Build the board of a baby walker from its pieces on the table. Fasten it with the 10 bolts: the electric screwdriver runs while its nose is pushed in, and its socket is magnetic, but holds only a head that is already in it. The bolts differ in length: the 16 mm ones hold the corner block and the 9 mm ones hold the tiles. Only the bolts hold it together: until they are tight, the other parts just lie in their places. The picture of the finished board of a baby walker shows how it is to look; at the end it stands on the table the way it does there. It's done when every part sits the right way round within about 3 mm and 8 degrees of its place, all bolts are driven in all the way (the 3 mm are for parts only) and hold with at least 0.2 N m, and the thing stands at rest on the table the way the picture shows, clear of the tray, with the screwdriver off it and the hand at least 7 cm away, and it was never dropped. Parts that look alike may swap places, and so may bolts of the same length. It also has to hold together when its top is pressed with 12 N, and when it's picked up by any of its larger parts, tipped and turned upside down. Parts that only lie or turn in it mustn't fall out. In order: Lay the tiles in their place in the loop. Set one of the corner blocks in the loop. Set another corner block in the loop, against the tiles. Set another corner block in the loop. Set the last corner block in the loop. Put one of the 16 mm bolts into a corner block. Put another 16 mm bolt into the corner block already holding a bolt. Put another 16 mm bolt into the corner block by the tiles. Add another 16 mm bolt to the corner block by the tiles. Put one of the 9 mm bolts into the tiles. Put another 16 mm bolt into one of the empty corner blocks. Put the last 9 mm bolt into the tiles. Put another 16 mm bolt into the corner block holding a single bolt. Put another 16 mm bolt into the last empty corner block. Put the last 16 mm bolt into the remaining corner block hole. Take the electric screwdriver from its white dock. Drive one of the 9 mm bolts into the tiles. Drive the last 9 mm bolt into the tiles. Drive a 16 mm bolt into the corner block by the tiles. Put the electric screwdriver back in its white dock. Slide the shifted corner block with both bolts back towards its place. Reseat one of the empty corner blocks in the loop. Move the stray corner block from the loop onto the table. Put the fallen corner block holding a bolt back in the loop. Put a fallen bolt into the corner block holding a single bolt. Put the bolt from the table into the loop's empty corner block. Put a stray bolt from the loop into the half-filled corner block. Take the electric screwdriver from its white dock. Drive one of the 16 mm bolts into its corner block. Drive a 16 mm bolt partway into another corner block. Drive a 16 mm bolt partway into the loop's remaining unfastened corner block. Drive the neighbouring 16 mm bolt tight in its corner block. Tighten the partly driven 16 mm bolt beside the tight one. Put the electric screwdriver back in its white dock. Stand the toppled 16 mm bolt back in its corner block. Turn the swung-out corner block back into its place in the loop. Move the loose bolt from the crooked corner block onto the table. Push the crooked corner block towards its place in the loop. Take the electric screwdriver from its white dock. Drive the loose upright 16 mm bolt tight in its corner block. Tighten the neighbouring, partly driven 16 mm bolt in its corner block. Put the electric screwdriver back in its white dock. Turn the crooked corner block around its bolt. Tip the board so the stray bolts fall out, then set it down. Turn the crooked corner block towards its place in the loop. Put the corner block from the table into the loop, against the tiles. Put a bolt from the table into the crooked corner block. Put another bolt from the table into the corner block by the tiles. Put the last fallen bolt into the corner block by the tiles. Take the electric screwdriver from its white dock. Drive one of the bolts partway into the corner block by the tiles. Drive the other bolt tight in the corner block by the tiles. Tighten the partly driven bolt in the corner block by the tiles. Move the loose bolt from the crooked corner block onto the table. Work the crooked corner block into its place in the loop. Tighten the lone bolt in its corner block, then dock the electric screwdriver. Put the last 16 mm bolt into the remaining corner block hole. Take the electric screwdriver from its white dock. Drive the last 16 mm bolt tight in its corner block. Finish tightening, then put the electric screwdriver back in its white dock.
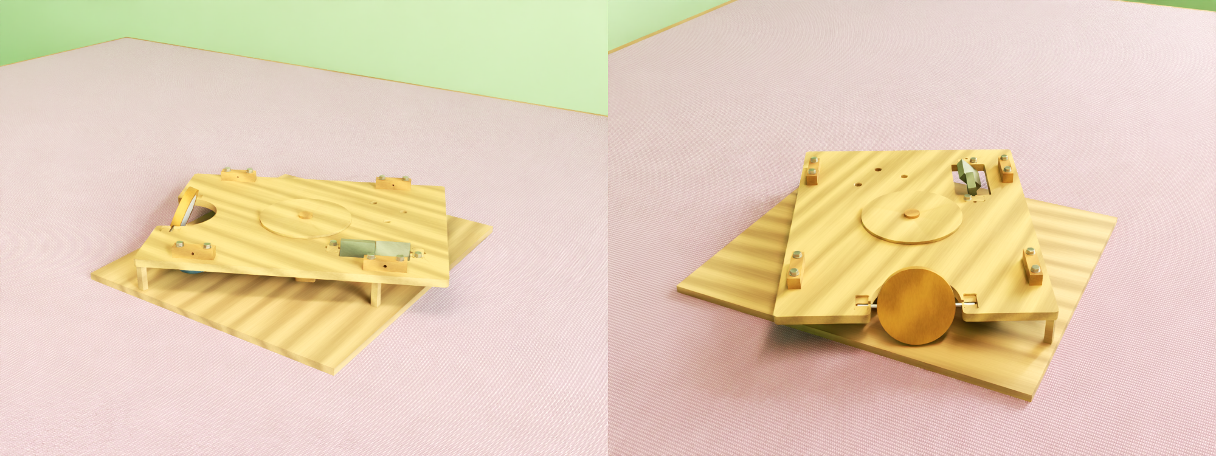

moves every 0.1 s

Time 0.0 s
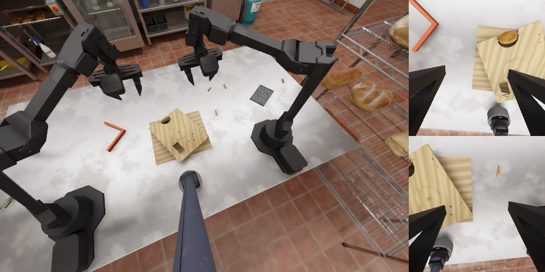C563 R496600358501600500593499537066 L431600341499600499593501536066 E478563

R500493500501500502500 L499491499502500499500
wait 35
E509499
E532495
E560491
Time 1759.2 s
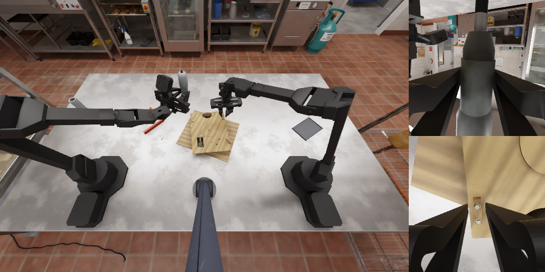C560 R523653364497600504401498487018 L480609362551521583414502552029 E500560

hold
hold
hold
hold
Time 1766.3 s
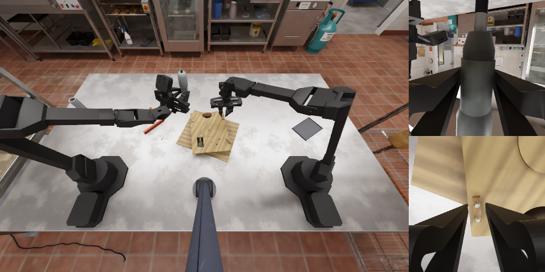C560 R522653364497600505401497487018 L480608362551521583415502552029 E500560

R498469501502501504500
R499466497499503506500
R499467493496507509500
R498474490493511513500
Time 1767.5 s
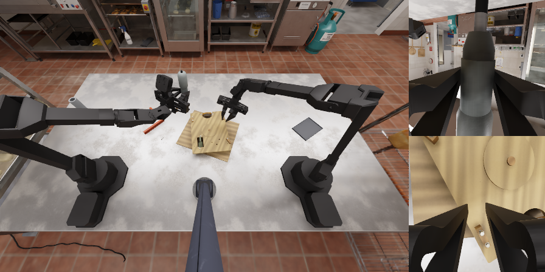C560 R522650354466593485408471528016 L480608362551521583415502552029 E500560

R499487496491520513500
R500487497492520513500
R501486499492521512500
R502486500492521512500
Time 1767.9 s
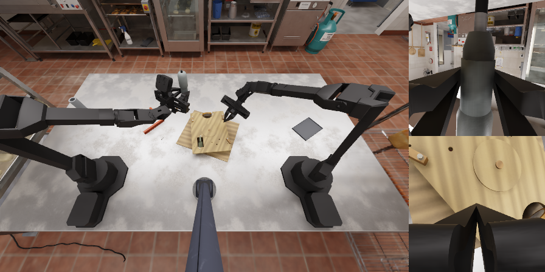C560 R523650352453587483420466550000 L480608362551521583415502552029 E500560

R503486502492521511500
R504487503492521511500
R505488504493522510500 L500482501
R506488505493522509500 L507483503
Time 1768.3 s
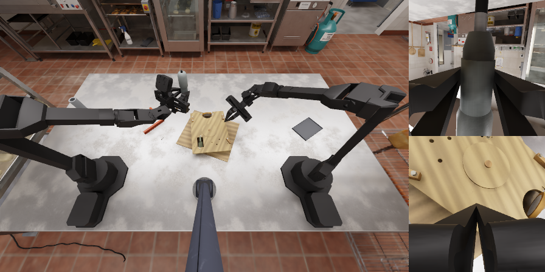C560 R524650352442580486437466570000 L480608362551521583415502552029 E500560

R507489505493522509500 L515483505
R508489506493522509500 L527482507
R510490507493523508500 L538482507503499497500
R512491507493523508500 L549480506
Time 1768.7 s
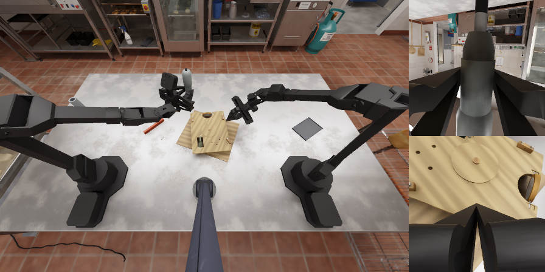C560 R527650353434575493458470586000 L486607364551520584414502552029 E500560

R513491507493523507500 L557479506503499496500
R514492508493523507500 L562481505
R515494508493523506500 L563484504
R517495509493523506500 L563488502
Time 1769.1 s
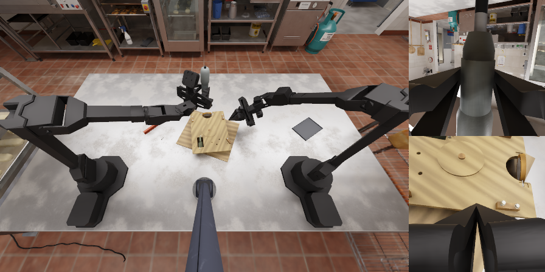C560 R532651355430571503482478596000 L504606366550519584414501551029 E500560

R518496509493523505500 L561490499501500495500
R520496509493523505500 L555492497
R521499508493523505500 L546494496
R523507507493522504500 L533496496501500496500
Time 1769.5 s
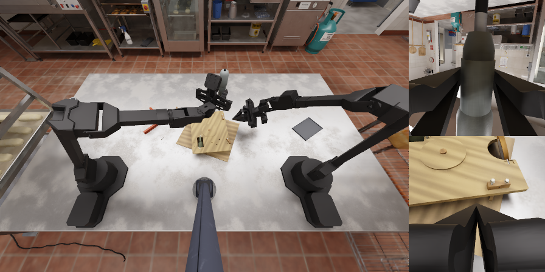C560 R538653357429569514506487599000 L522609366551519584414502552029 E500560

R522515506493520502500 L521497498
R516521504495514501500 L511500499501500497500
R509525501496509500500 L504502501501500498500
R504525499497504500500 L501497501
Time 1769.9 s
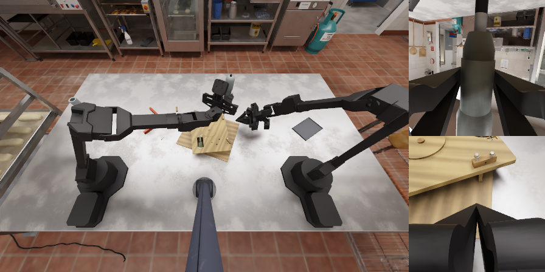C560 R543660358431569521523493597000 L527614365551520584414503552029 E500560

R502519499
R501514499
R501510499
R501507498
